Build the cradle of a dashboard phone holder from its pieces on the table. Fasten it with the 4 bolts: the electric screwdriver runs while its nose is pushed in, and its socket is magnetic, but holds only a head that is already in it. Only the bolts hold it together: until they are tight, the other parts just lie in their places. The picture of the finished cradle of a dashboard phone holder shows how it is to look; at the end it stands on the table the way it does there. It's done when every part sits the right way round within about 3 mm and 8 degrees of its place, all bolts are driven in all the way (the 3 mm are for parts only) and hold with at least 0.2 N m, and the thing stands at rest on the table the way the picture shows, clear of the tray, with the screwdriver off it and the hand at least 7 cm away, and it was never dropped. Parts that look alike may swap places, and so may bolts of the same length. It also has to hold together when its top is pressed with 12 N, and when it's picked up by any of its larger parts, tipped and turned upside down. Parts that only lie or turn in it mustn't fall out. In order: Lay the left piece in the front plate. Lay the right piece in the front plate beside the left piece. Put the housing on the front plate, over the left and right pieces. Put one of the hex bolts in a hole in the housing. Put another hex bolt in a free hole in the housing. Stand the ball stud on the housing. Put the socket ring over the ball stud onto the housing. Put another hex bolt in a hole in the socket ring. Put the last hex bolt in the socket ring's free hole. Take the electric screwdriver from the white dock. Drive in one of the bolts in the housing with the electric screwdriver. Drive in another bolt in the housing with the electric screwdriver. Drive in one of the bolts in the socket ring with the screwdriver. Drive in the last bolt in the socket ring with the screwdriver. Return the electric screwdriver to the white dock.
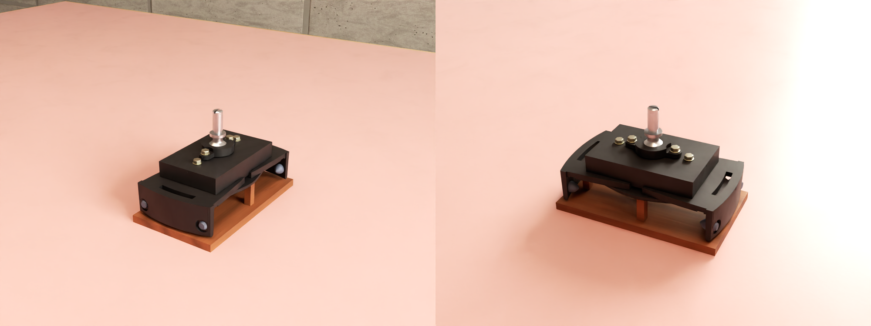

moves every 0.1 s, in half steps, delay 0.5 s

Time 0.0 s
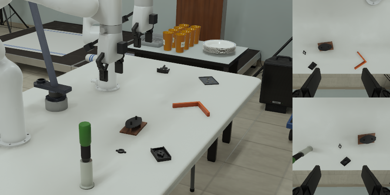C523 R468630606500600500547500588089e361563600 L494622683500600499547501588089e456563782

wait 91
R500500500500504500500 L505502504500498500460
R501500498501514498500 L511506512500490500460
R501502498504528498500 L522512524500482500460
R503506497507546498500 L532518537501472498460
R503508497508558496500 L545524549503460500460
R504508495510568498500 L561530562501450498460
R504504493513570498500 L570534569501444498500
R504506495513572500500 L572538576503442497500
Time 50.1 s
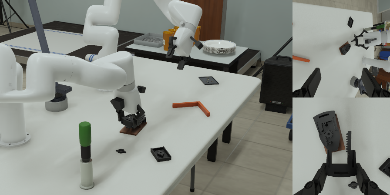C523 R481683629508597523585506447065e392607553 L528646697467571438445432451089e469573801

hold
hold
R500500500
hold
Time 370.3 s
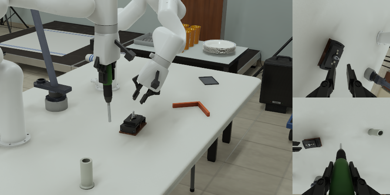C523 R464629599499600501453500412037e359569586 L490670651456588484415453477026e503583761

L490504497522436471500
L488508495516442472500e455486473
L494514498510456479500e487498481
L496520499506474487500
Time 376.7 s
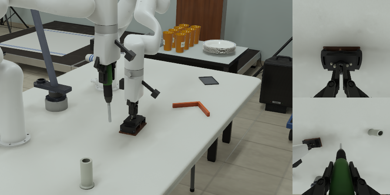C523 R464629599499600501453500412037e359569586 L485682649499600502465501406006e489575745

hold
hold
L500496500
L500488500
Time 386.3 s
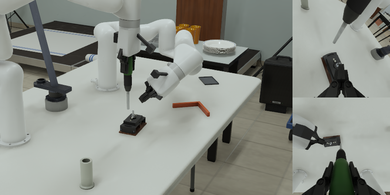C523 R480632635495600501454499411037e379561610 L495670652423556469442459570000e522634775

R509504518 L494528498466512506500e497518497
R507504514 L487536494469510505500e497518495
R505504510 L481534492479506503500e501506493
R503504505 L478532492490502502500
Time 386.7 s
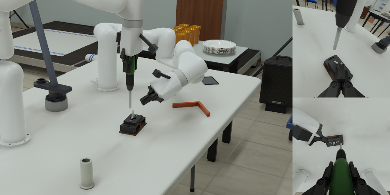C523 R482632640495600502453499412037e382561615 L497673652416543467455479587000e522646776

R502504504502500501500 L484518494
R502504504
R503506503 L498500499
R502506501
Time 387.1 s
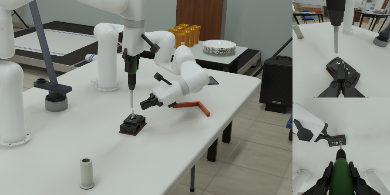C523 R484634643495600502453499411037e384561619 L495679651412532465463499593000e521649775

hold
R499500502
hold
hold
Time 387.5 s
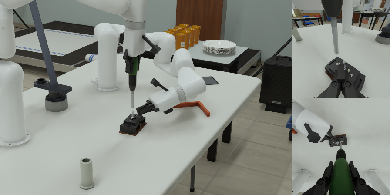C523 R484635644494600503453499411037e384561620 L492682650411531465463500593000e521650774

hold
hold
hold
hold
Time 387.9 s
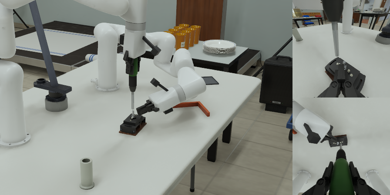C523 R484636645494600503453500412037e384561620 L492682650412531465463500593000e521650774

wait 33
L500502500
L500506500
L500512500
L500514500
L500512500
hold
hold
hold
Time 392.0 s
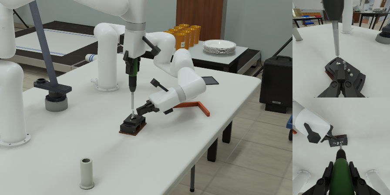C523 R484636645494600503453499411037e384561620 L492683650412531465463500593000e521650774

hold
hold
L501504498
L500510500
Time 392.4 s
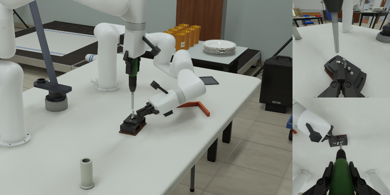C523 R484636645494600503453500411037e384561620 L492685650412531465463500593000e521651774

L500516500
L499516502
L499522502
L497524503
L497522503
L497520503
hold
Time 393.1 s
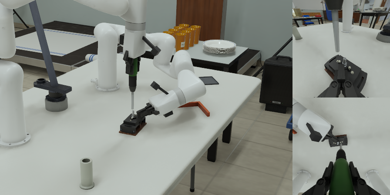C523 R484636645494600503453499411037e384561620 L493686650412530465463501593000e521651774

hold
hold
L497518503
hold
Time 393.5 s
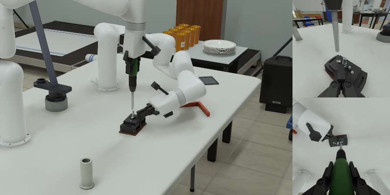C523 R484636645494600503453500411037e384561620 L493686650411529464463501593000e521652774

hold
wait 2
Le503488497
hold
hold
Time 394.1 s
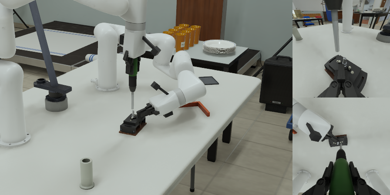C523 R484636645494600502453499411037e384561620 L493686650411529464463501593000e521652774

hold
hold
hold
hold
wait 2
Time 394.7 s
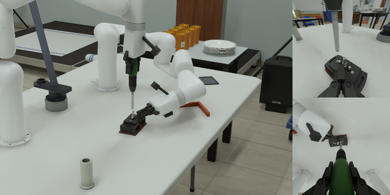C523 R484636645494600502453499411037e384561620 L493686650411529464463501593000e521650774

hold
hold
hold
hold
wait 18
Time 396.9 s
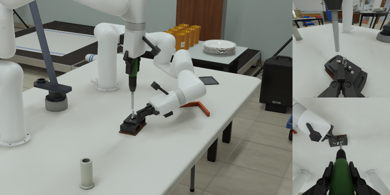C523 R484636645494600503453500411037e384561620 L493686650411530464463501593000e521650774

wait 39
R502508501
R499524504
R496534505
R496532505
R499524502
R499520502
R502508501
R500502500
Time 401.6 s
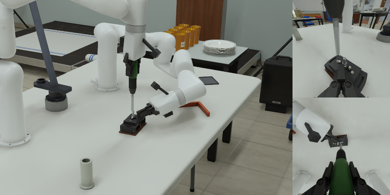C523 R484639645494600502454499411037e385561621 L493686650411530464463501593000e521650774

hold
hold
hold
hold
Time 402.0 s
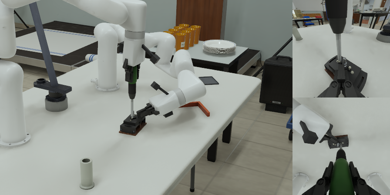C523 R484644646494600503453499411037e385561622 L493686650411530464463501593000e521650774

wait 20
R500500500
R498502499
hold
hold
R500498500
hold
hold
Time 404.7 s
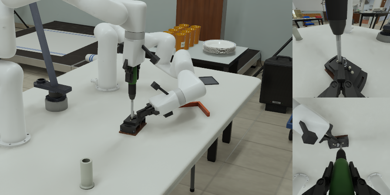C523 R484645646494600503453500411037e385561622 L493686650411530464463501593000e521650774

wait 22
R500500500
R500504500
R500510500
R500514500
R499514502
R497512500
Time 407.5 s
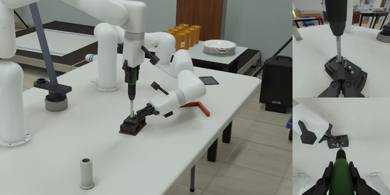C523 R483645645494600503453500411037e385561622 L493686650411530464463501593000e521650774

R497510500500500500500
hold
hold
hold
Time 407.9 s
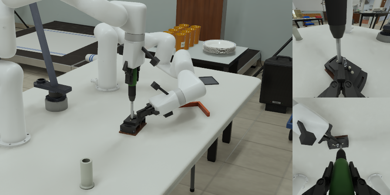C523 R484647645494600502453499412037e385561623 L493686650411530464463501593000e521650774

hold
hold
hold
R498506499
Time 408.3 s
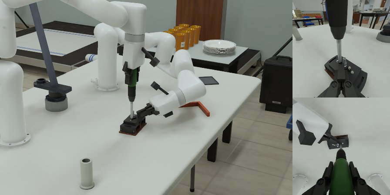C523 R483647646494600502453499412037e385561623 L493686650411530464463501593000e521650774

hold
hold
R497510500
hold
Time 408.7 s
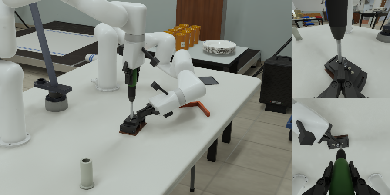C523 R483647646494600502453499412037e385561623 L493686650411530464463501593000e521650774

R496510499
R498510499
R498512499
hold
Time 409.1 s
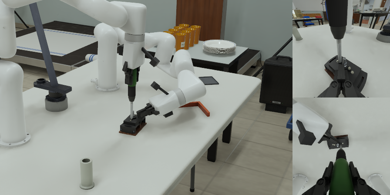C523 R483647646494600502453499412037e385561622 L493686650411530464463501593000e521650774

hold
hold
R497512497
hold
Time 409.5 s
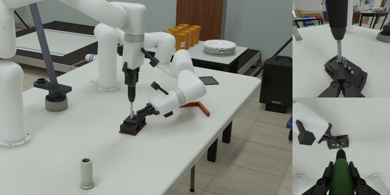C523 R483647646494600502453499412037e385561623 L493686650411530464463501593000e521650774

hold
hold
R497512500
hold
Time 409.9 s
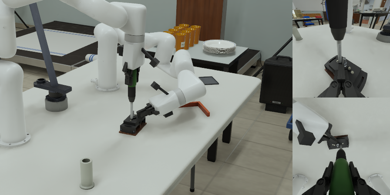C523 R483647646494600502453499412037e385561623 L493686650411530464463501593000e521650774

hold
hold
hold
R497512497
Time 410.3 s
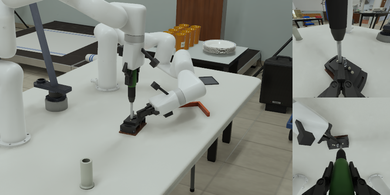C523 R483648646494600503453500412037e385561622 L493686650411530464463501593000e521650774

hold
hold
R498512499
hold
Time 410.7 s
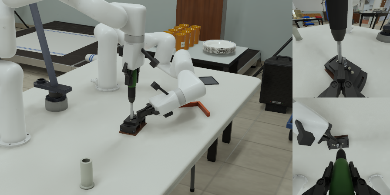C523 R483648646494600502453499412037e385561623 L493686650411530464463501593000e521650774

hold
hold
hold
hold
